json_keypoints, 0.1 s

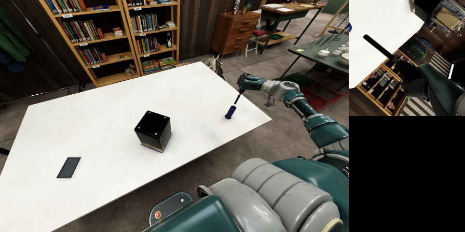R 490 -641 315, 93 -36 -9, 34 92 -17, 0, tips 36 65 102, 19 35 72, 5 34 71, -9 29 67, -20 29 66. Base. Head -25 52. Camera 119 -40 715, 56 -26 -79, -43 -90 0
{"arm": {"points": [379.0, -597.7, 325.6, 487.0, -650.2, 316.7, 493.9, -631.7, 313.3], "thumb": [36.1, 65.4, 101.8], "index": [19.4, 35.4, 71.6], "middle": [5.3, 34.3, 71.0], "ring": [-8.9, 29.3, 66.7], "little": [-20.1, 28.5, 65.5]}, "base": [0.0, 0.0, 0.000], "head": [-0.441, 0.909]}

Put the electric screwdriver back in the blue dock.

{"arm": {"points": [385.1, -616.1, 306.1, 488.7, -676.8, 296.9, 497.0, -658.9, 293.7], "thumb": [34.1, 71.4, 98.8], "index": [20.8, 42.4, 53.6], "middle": [5.3, 44.3, 55.0], "ring": [-10.7, 43.0, 52.4], "little": [-21.9, 38.8, 47.5]}, "base": [-0.1, 0.0, 0.000]}
